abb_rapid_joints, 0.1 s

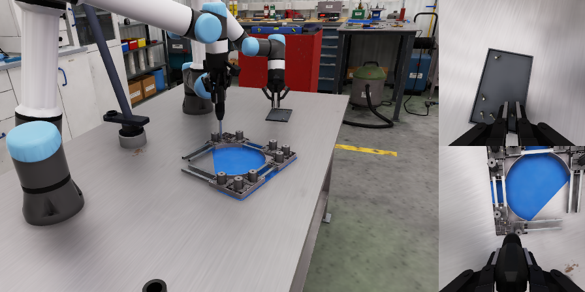R joints 51 15 97 113 89 71, 318 111 947, 0 1 -100, -34 -94 -1, 34. L joints -45 -1 141 131 74 -120, 419 496 803, 10 -31 -95, -96 -28 -1, 9. Camera 791 -895 1283, -39 81 -43, 91 41 -4
T_ROB_R: MoveAbsJ [50.7,14.8,97.3,112.7,89.3,70.7], vmax, fine, tool0;
T_ROB_R: g_MoveTo 33.8;
T_ROB_L: MoveAbsJ [-45.1,-1.1,141.3,130.9,73.5,-120.1], vmax, fine, tool0;
T_ROB_L: g_MoveTo 9.4;

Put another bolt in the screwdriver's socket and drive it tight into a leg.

T_ROB_R: MoveAbsJ [50.7,14.8,98.0,113.4,89.3,70.7], vmax, fine, tool0;
T_ROB_R: g_MoveTo 24.6;
T_ROB_L: g_MoveTo 9.7;
